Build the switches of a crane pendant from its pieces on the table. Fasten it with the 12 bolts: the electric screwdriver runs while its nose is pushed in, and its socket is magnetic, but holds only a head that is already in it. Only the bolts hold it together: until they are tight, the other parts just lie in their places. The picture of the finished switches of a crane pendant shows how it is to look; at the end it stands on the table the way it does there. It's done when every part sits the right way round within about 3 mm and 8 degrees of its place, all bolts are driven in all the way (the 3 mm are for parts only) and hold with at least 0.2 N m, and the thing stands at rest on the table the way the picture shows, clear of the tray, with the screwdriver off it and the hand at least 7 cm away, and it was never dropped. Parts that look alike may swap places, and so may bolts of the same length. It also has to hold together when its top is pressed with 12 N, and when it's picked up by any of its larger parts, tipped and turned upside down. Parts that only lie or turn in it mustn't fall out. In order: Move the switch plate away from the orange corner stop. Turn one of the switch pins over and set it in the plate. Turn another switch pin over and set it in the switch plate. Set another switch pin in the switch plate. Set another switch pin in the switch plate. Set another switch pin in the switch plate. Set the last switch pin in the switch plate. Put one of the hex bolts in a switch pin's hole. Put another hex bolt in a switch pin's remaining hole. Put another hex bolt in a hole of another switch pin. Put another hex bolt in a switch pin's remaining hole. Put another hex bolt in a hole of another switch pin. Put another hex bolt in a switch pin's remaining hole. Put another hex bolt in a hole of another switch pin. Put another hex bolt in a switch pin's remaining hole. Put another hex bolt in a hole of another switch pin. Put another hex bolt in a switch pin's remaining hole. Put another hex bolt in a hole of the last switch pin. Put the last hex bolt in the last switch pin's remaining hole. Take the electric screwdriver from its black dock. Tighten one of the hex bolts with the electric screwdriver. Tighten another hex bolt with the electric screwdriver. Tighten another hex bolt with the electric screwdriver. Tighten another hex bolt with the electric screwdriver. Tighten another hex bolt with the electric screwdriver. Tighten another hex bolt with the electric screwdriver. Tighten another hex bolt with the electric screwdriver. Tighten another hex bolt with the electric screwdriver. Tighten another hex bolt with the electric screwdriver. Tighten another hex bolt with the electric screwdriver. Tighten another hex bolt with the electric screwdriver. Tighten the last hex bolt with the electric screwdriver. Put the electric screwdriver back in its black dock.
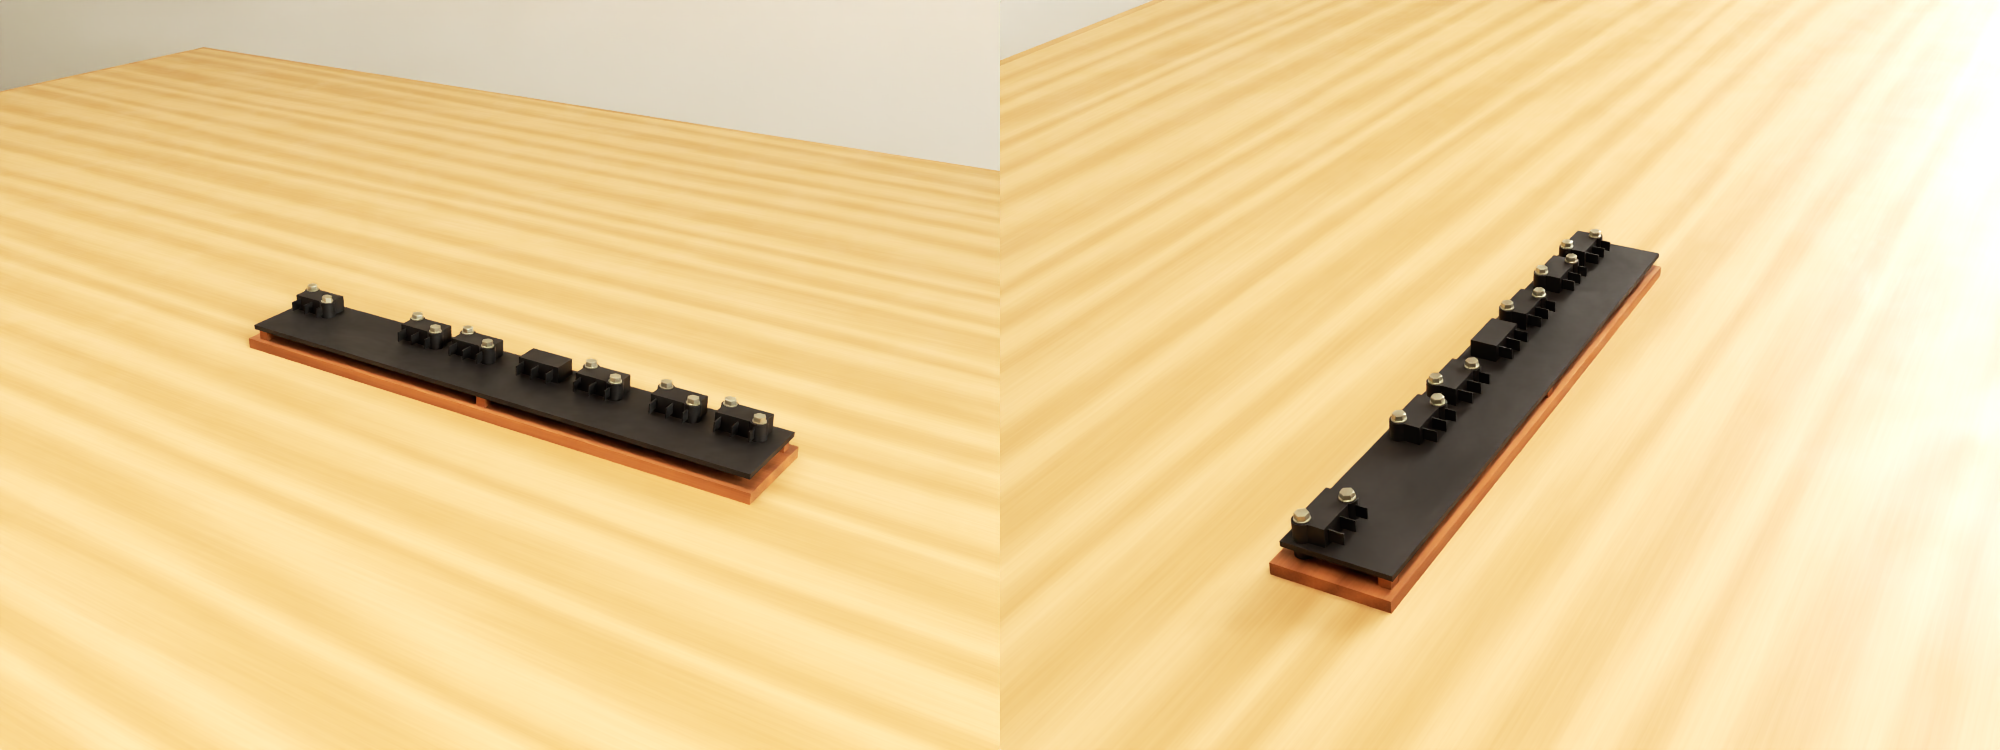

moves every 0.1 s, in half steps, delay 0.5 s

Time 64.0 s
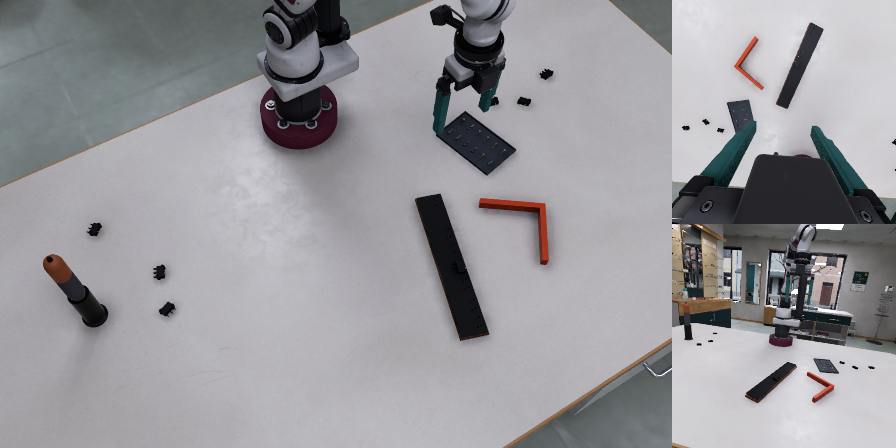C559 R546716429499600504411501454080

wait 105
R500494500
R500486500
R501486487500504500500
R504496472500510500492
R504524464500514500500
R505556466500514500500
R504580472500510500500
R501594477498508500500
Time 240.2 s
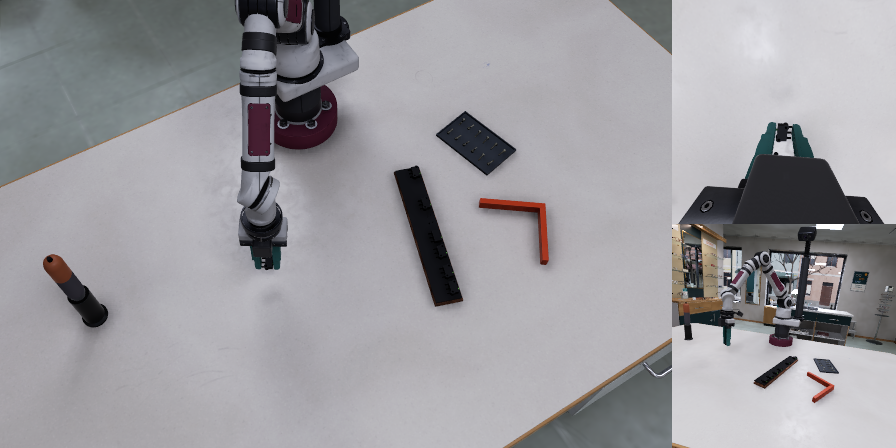C559 R468782398496600503400496504023

R607504532502492498500
R606504536502492498500
R605506540502492498500
R602508545502492498500
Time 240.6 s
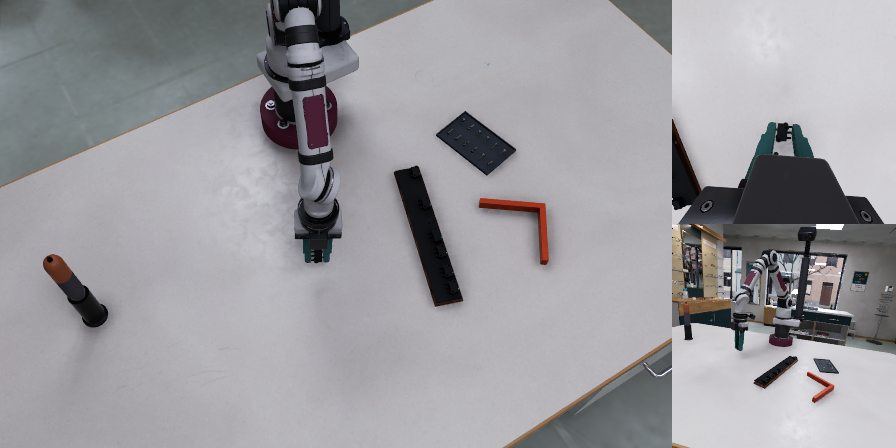C559 R491782402495600503400495498023

R599508548502492498500
R595508549502494498500
R584510549502494498500
R571512546502494498500
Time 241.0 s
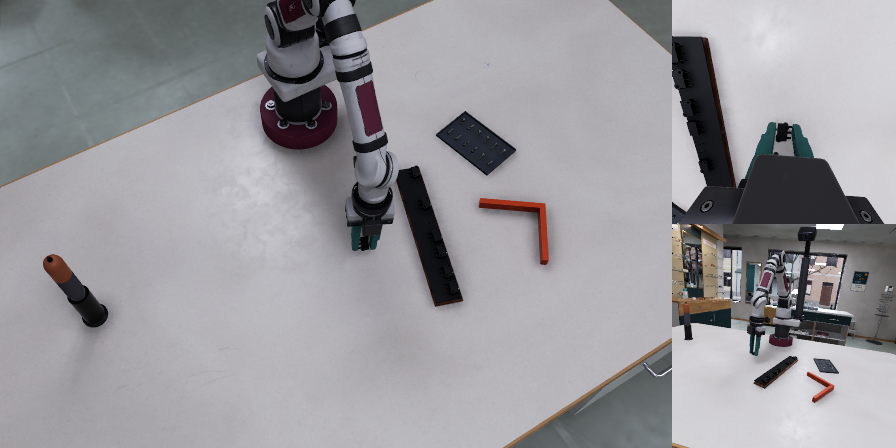C559 R513783409494600502400494492023

R555514537
R539516526502498498500
R524518515
R512518510500498500500
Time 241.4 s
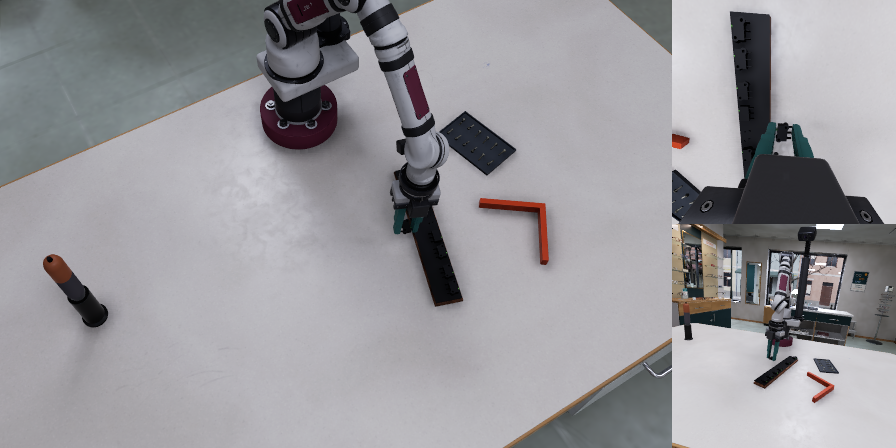C559 R532784420493600502401494488023

R505514505
R502508502
hold
hold
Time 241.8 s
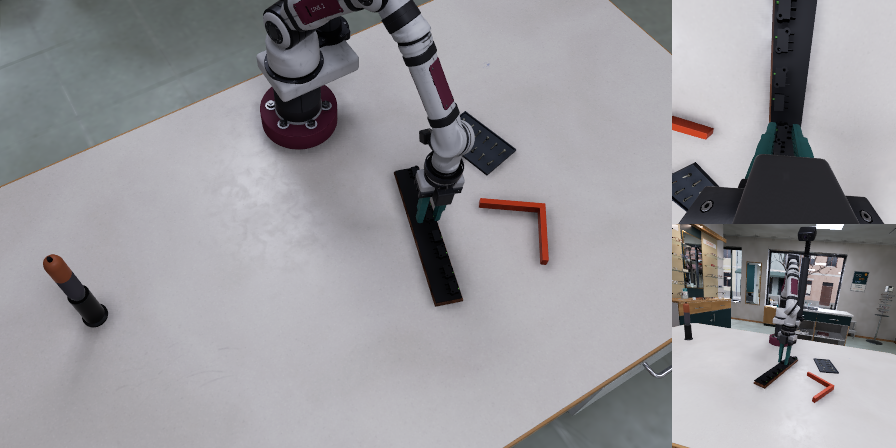C559 R541788425494600503401494485023

hold
hold
hold
hold
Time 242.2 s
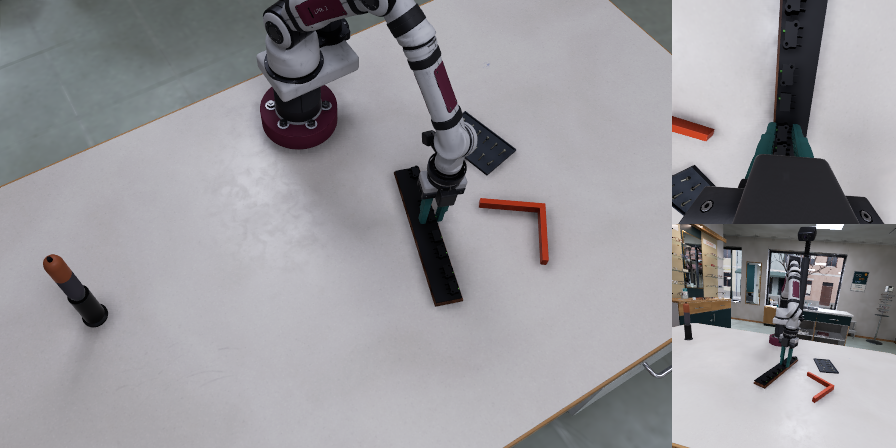C559 R542789426494600502401494485023

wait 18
R500502500
hold
R498502498
R498502498
R500502500
R500502500
R500502500
R500502500
R500502500
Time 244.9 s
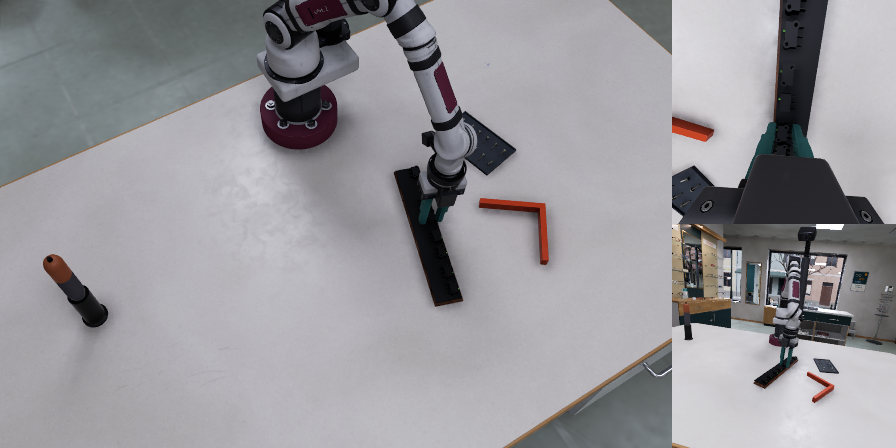C559 R541790426494600502401494485023

hold
hold
hold
hold
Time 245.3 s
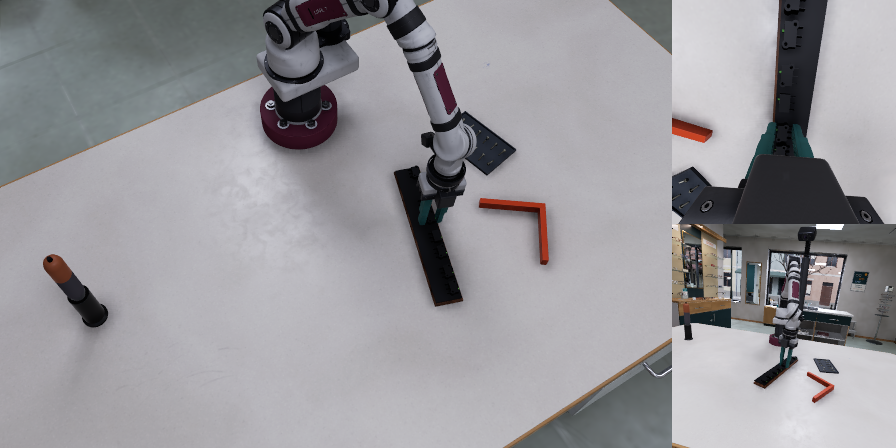C559 R541790426494600502401494485023

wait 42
R500500500500500500514
R500500500500500500509
hold
hold
hold
hold
hold
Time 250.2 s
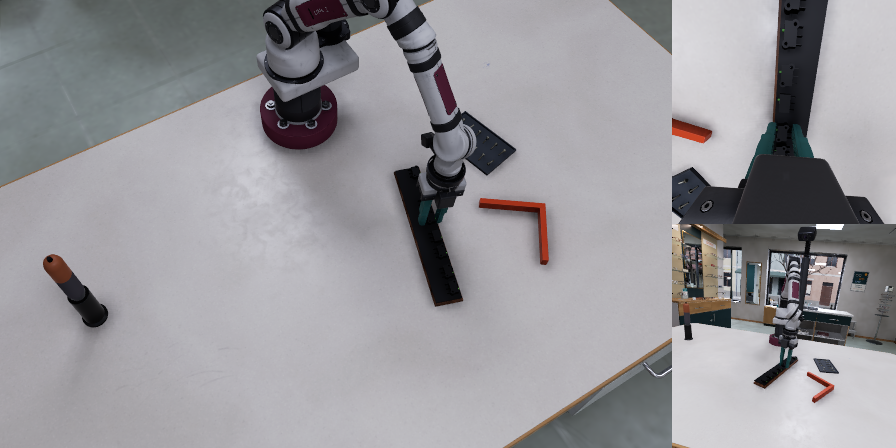C559 R541791426494600502401494485030

R502492502
R505482505504502499500
R514476515509510496500
R524476525515518495480
R535480537523524493500
R543484548528528490500
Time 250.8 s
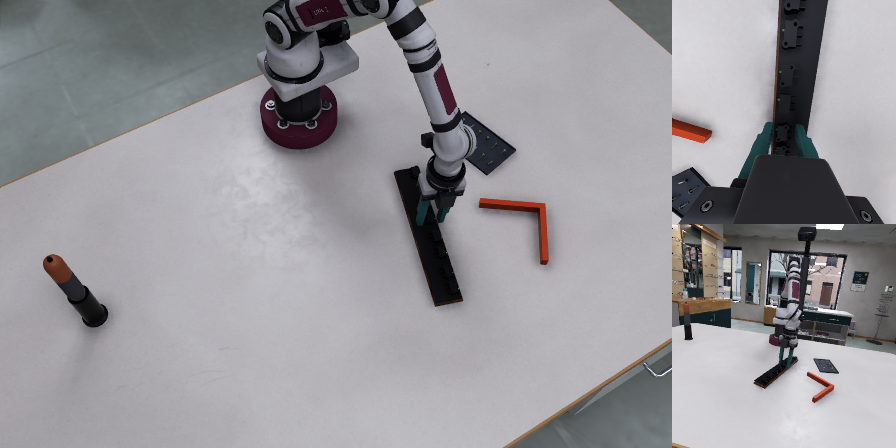C559 R542790426494600502401494485032

R547488557534532486500
R547490563536536486500
R543492566536538488500
R539496567536538488500
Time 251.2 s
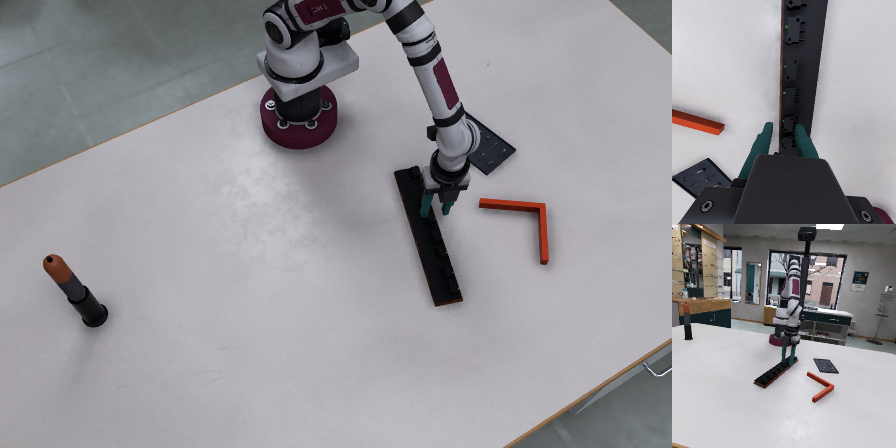C559 R545785430497599511400498493023

R540500569538538486500
R538502570538536486500
R533508568538536486500
R529512567536538486500
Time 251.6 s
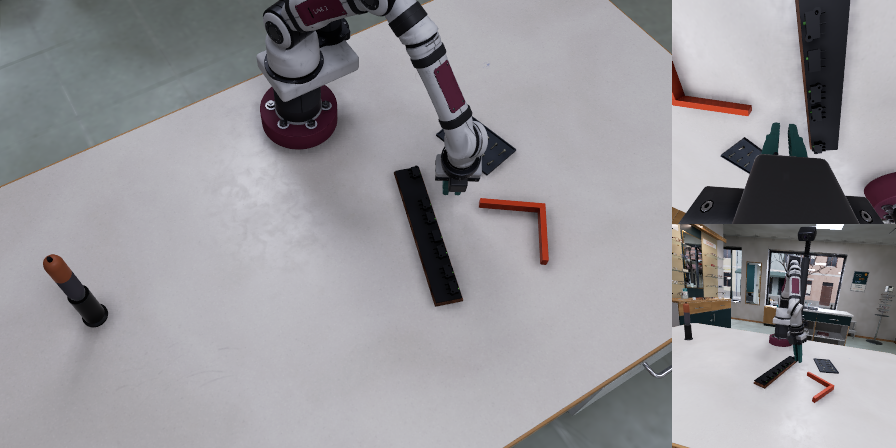C559 R555783443511594532402505518012

R524518562532534487500
R520520553528528490500
R513520540523522493500
R508520529515516495500
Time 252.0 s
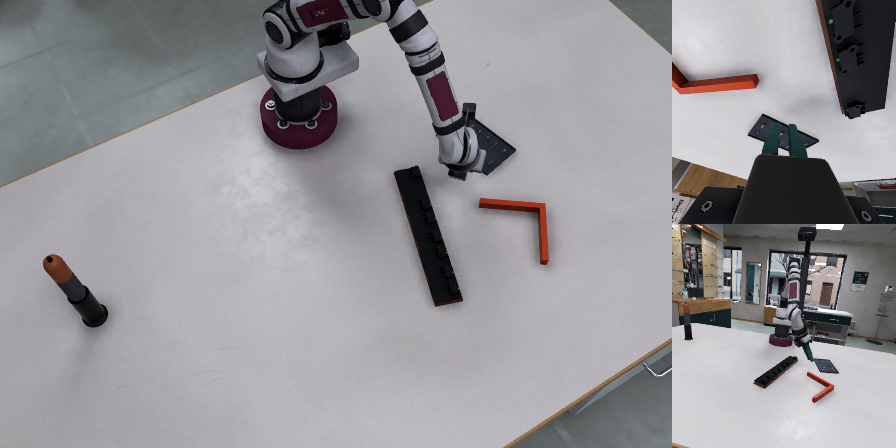C559 R564782457529581550411505544012

R504518518509510496500
R502514510
R499508504502502500500
hold
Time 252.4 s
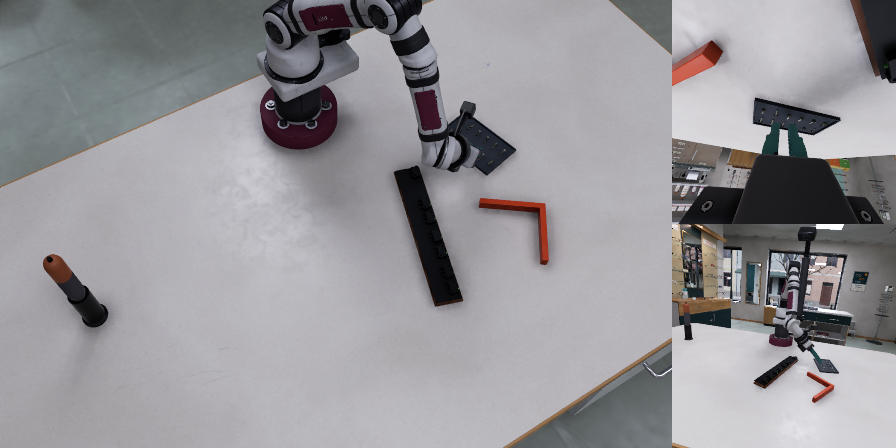C559 R569786469548567558423500564012

hold
hold
hold
hold
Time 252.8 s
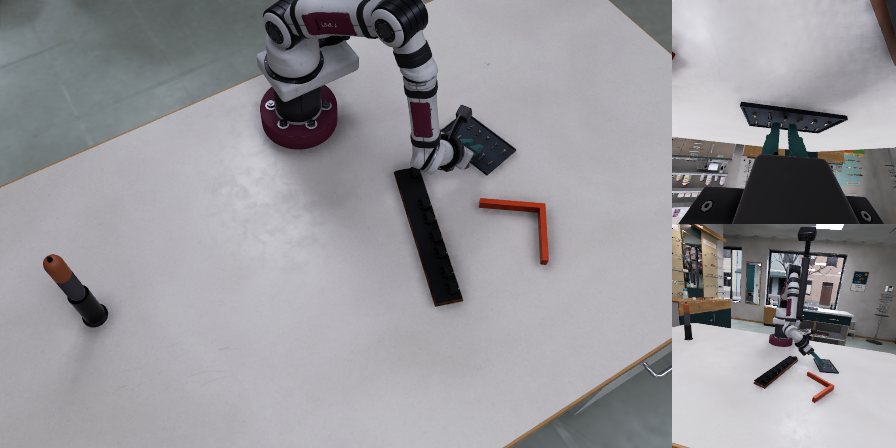C559 R570789472553562558427497569012

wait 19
R500504500
R500508500
R500510500
R500508500
R500506500
R502504500
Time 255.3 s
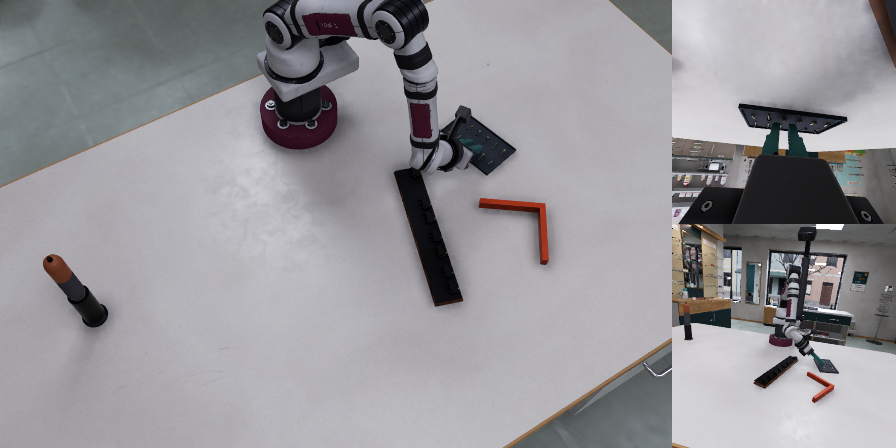C559 R570790472553562558428497569012

hold
hold
R500500500500500500497
hold
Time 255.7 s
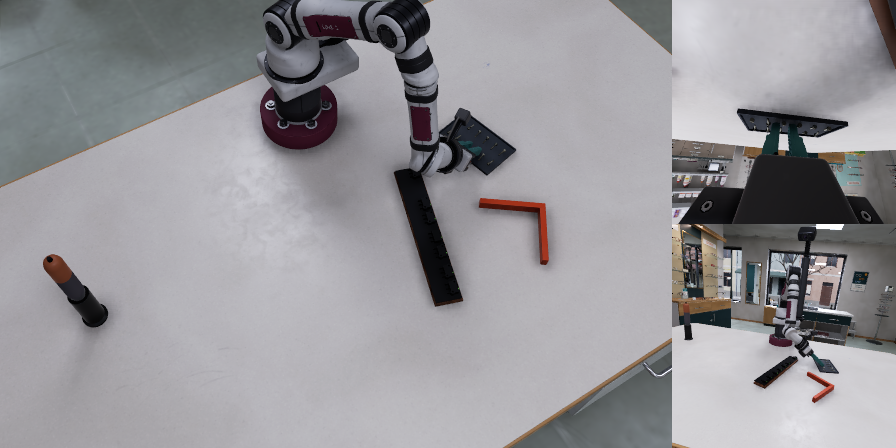C559 R570791472553562558428497569012

R500500500500500500507
R500500500500500500497
hold
R500500500500500500497
hold
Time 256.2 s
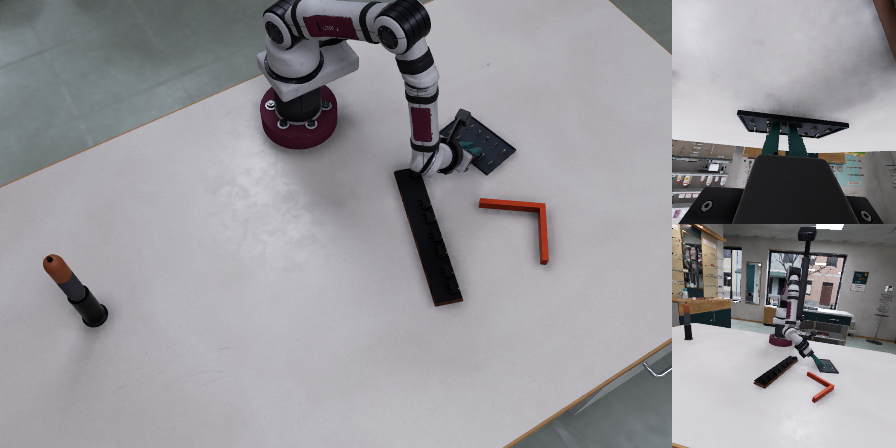C559 R570792472553562558428497569010

hold
hold
hold
hold
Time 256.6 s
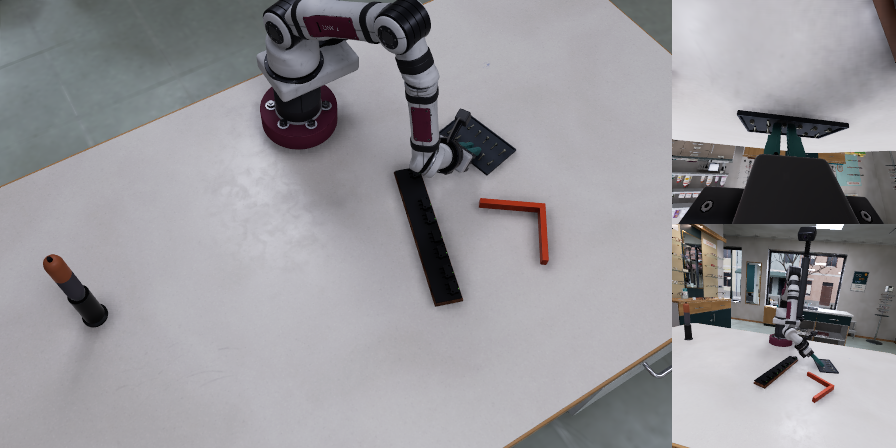C559 R570792472553562558428497569006

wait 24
R500498500
R500492498
R498482492496500501500
R495472477491500506500
R491466461486498511500
R487464441477496517500
R481468424470494521500
R478476411465494526500
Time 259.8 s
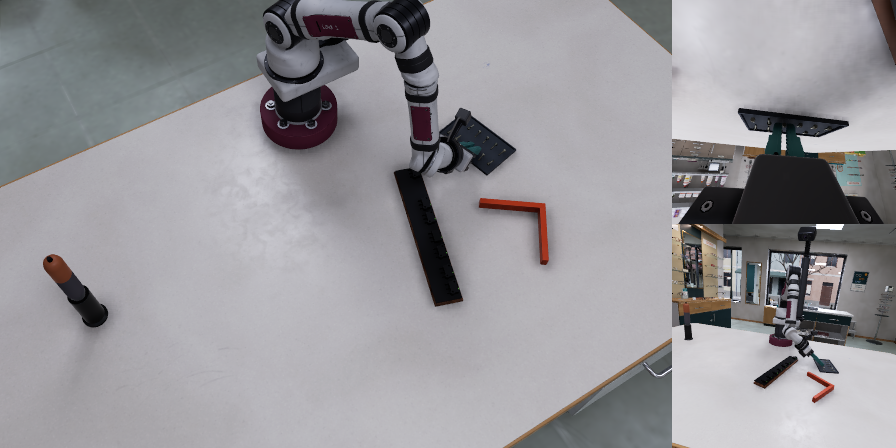C559 R570790471553563557428498569006

R479484402459494529500
R478490398457494530500
R479492396457494530500
R479494396457496530500
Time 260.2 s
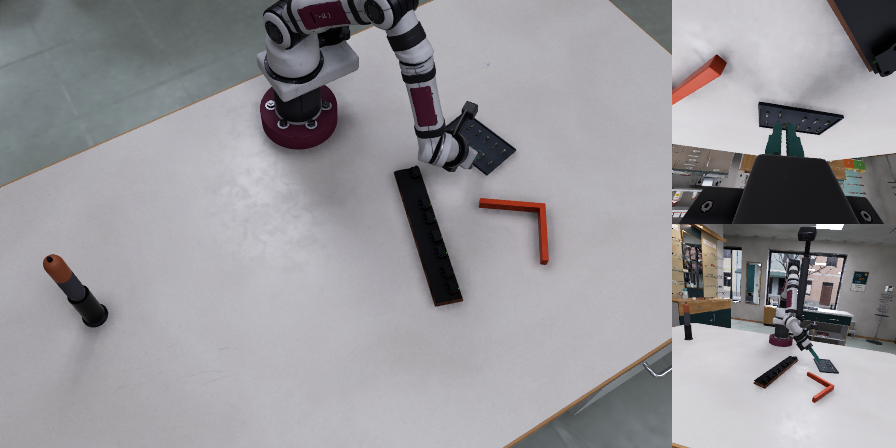C559 R567782460544576548426500567006

R479496396455496530500
R477498395455494530500
R476500393456494532500
R476502391456494532500
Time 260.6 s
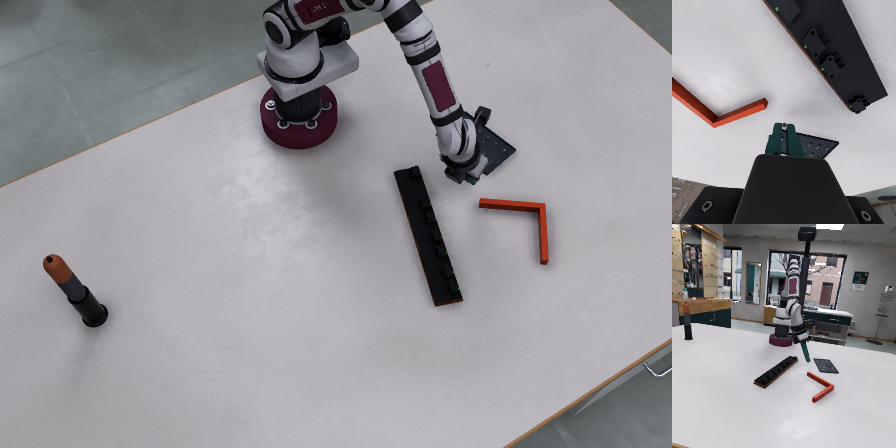C559 R563780440524594525423503563006

R476502393456494532500
R480502400457494530500
R485506411460496525500
R488510427468496521500
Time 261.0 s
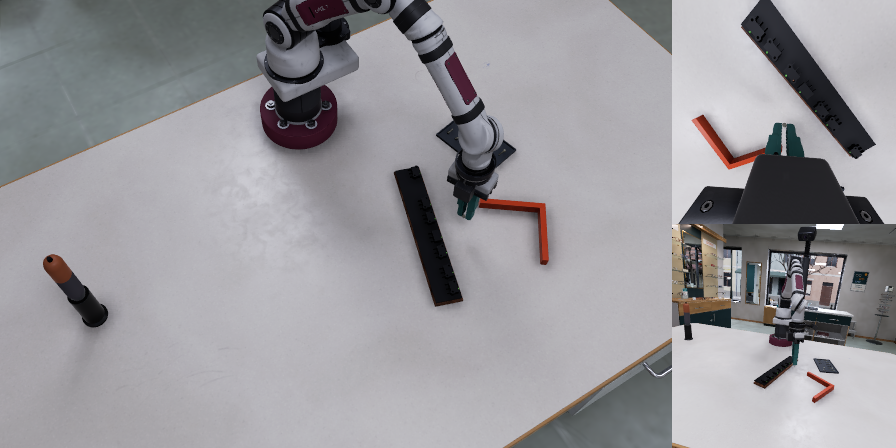C559 R558780418502600497420504559006

R488512443475496518500
R490516463482496512500
R495518479489498506500
R497516488495498503500
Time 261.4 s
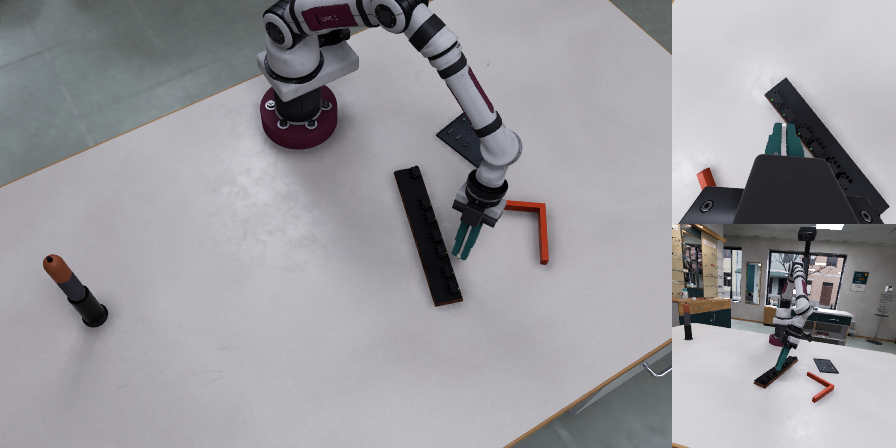C559 R553782398482593469417503555006

R499510494
R500506500498500500500
hold
hold
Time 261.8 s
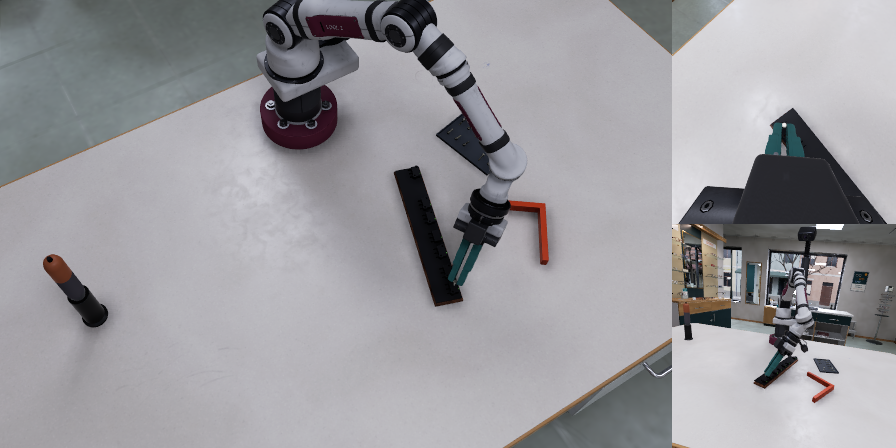C559 R551785389475587457416502553006

hold
hold
hold
hold
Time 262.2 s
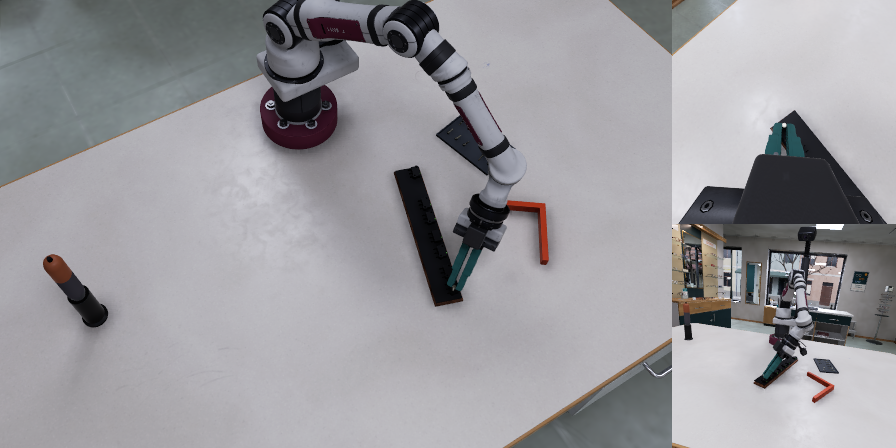C559 R551786388474586456415502553006

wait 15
R500502498
hold
R500502498
R500502498
hold
R500502500
hold
R500502500
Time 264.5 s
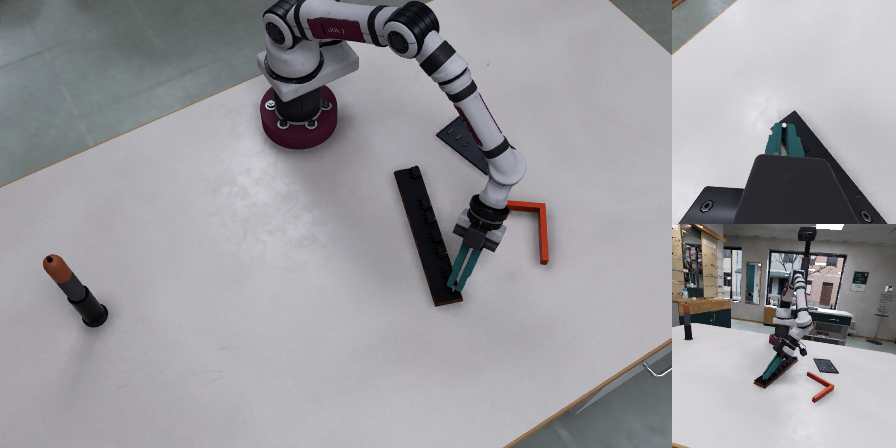C559 R551787388474586456415502553006

R500502500
R500502500
hold
hold
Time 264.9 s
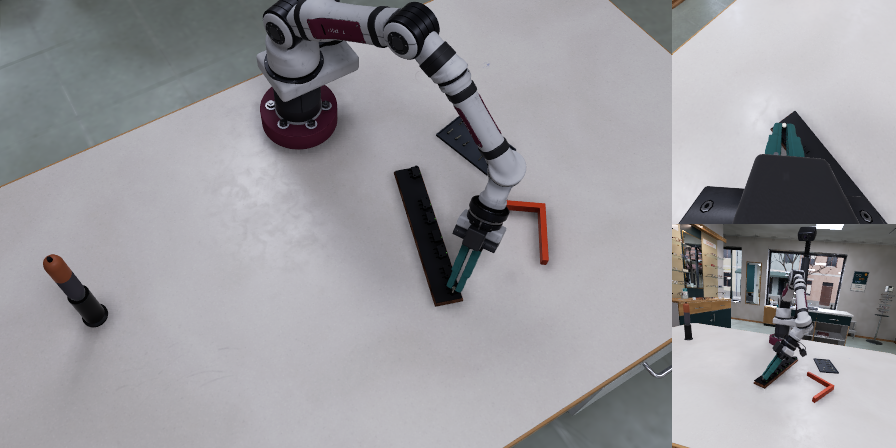C559 R551787388474586456415502553006

R500502500
hold
hold
hold
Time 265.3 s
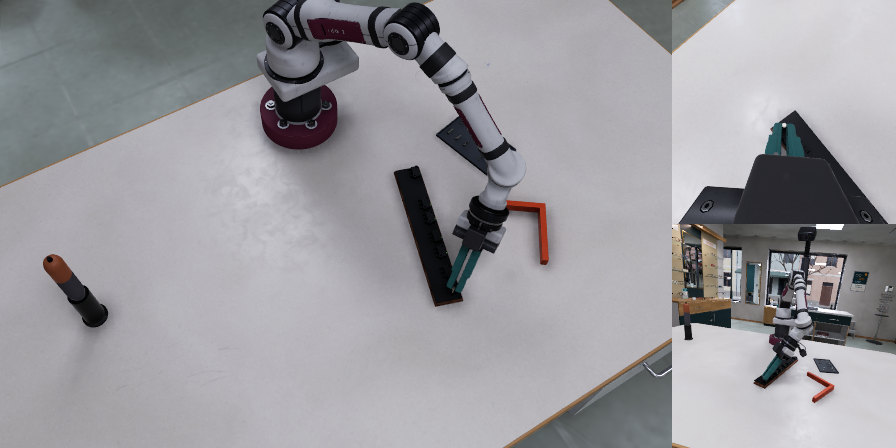C559 R551788388474586456415502553006

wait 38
R500502500
R500504500
R500504500
R500504500500500500506
hold
hold
hold
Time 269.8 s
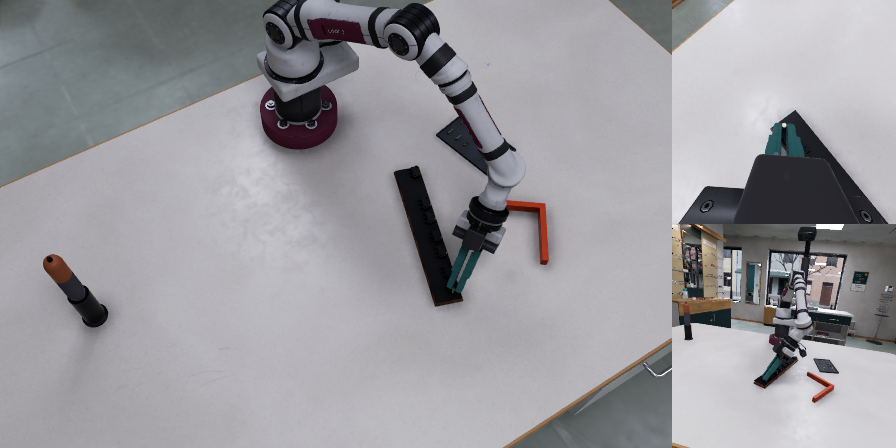C559 R551788388474586456415502553006

R500496502
R501488504502500500500
R503482514507500496500
R505478534517500494500
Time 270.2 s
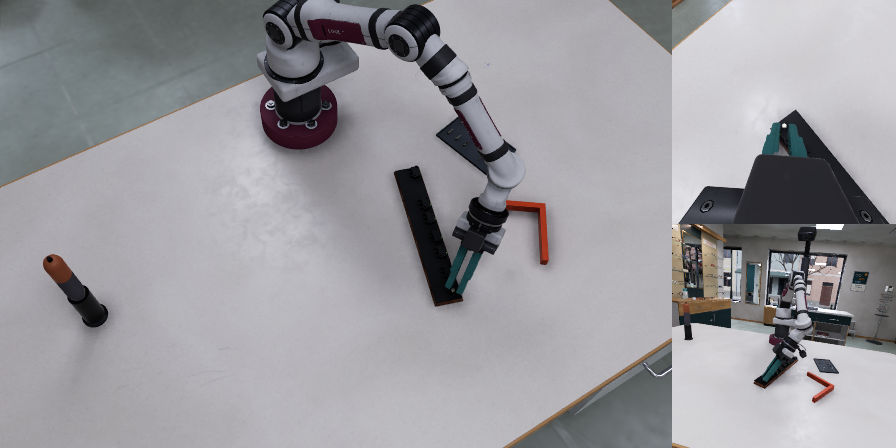C559 R551789388474586456415502553012

R508480556526502490500
R510484576535502484500
R513486589542502478500
R517488597548502475500
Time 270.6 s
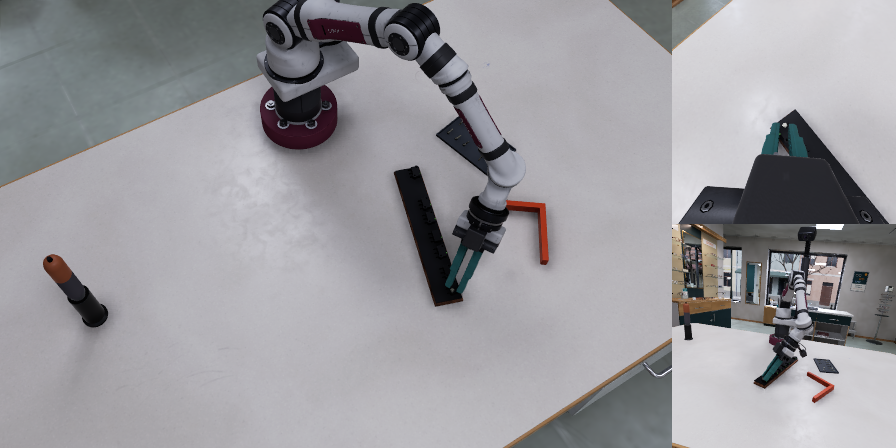C559 R551787389475587457415502553012

R517490597549502473500
R517494597549502471500
R518496599548504469500
R515496597548506467500
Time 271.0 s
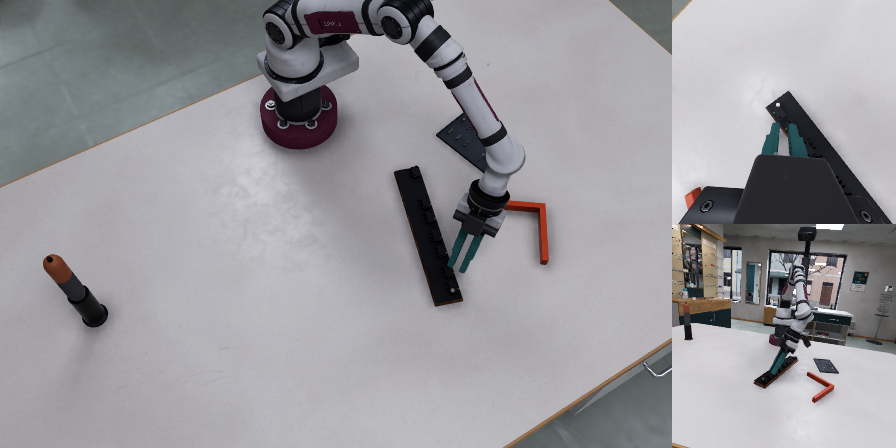C559 R553783402483595475416499554012

R517496597548508465500
R517498597546510465500
R517498597544514466500
R518500600542518466500
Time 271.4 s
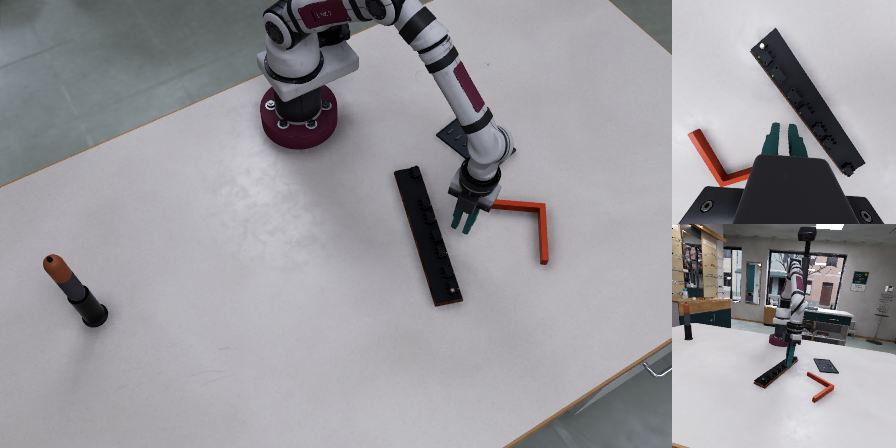C559 R557780422503600508416498554012

R520506602538520469500
R521512604534520476500
R518518599529520483500
R512528583522516487500
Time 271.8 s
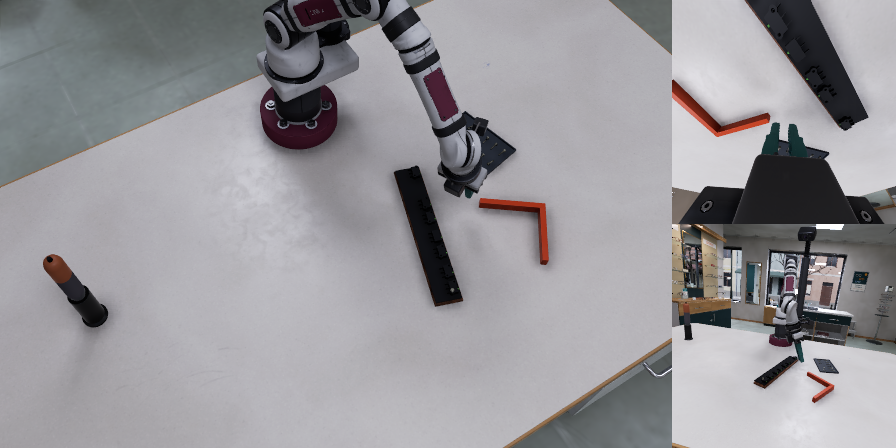C559 R561779444531586540421500561012

R508532566512510491500
R504532546507506494500
R501526531503504495500
R501520516
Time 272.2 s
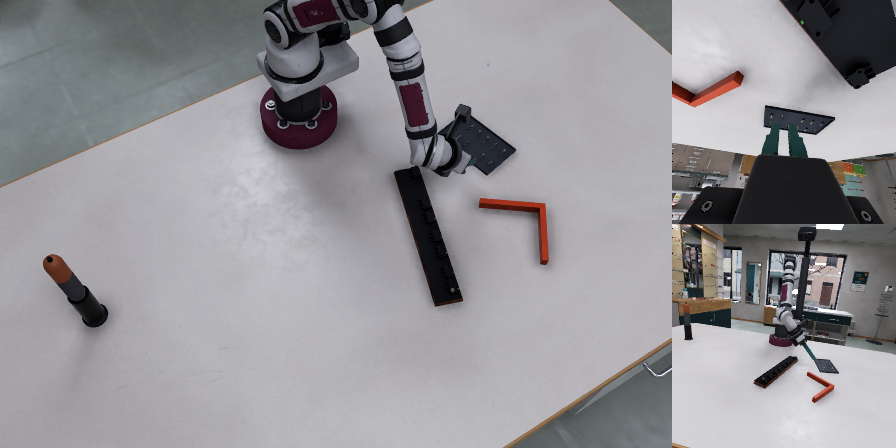C559 R564780463550570551429499571012

R501512506
hold
hold
R500500500
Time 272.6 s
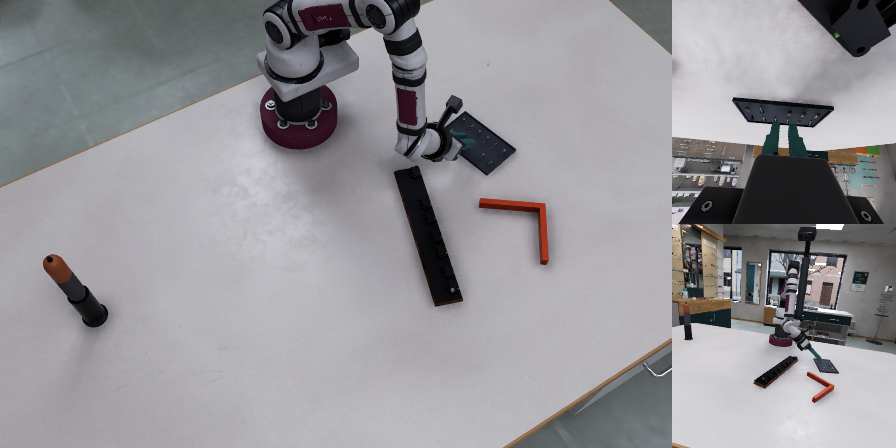C559 R566787475558562553434497575012

hold
hold
hold
hold
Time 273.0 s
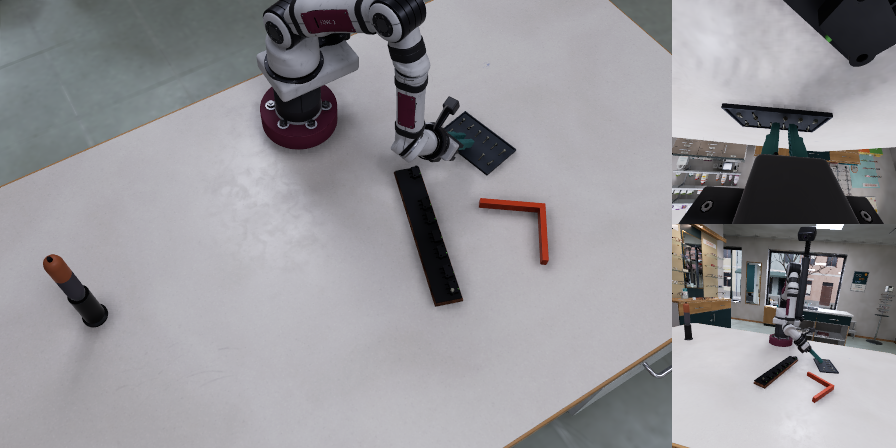C559 R566789476559562552435498576012

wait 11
R500502500
R500506500
R500510502
R500510502
R500508500
R500506500
hold
R500502500
R500500500500500500497
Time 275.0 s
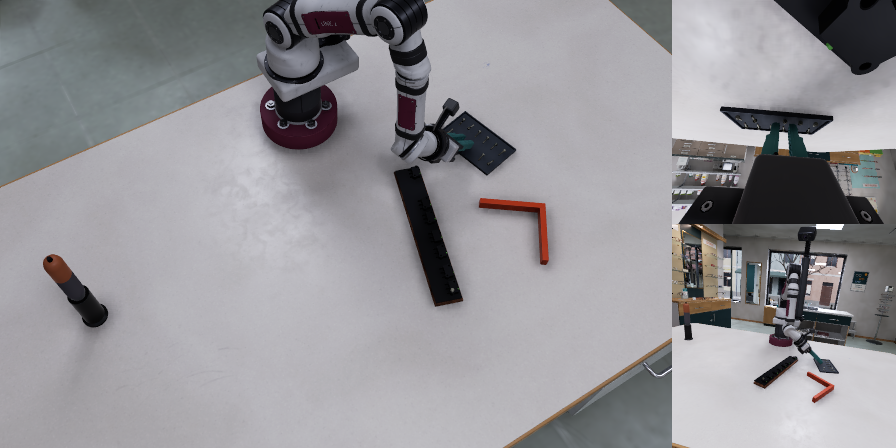C559 R566791476559562553435498576012

R500500500
R500500500500500500507
R500500500500500500497
hold
hold
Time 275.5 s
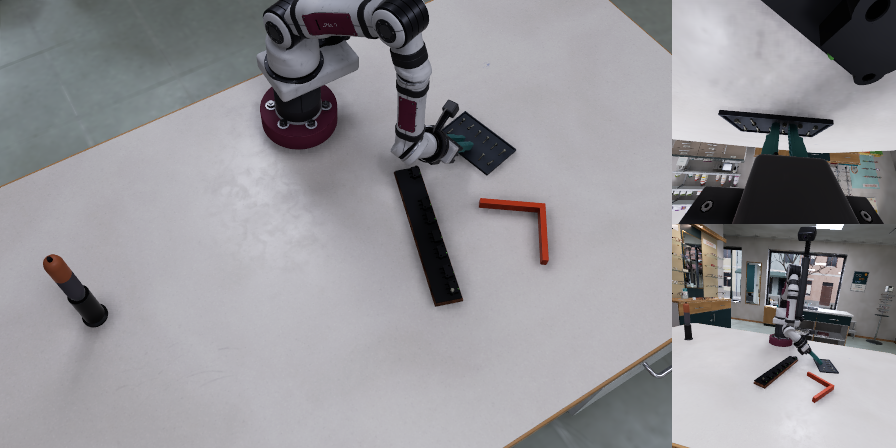C559 R566792476559562553435498576012

hold
hold
hold
hold
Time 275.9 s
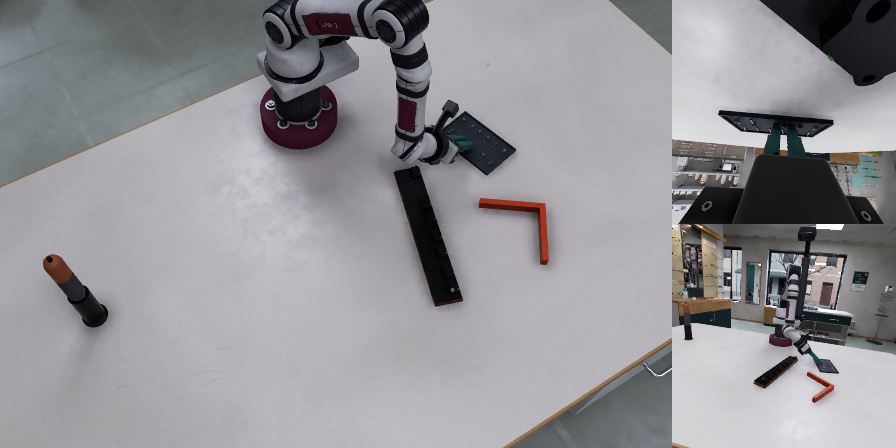C559 R566791476559562553435498576006

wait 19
R500496498
R499488496
R497478486500498502500
R494470471499496504500
R491468451495494507500
R487470431490490508500
R486476417484484512500
R486482407477480517500
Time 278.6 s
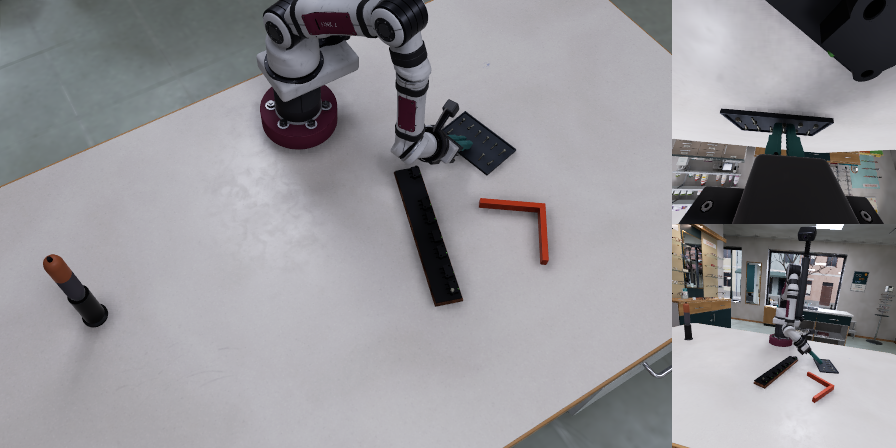C559 R566790476558562553435498576006

R484486401470480523500
R484490401465482526500
R485492403462484531500
R486492409460486533500
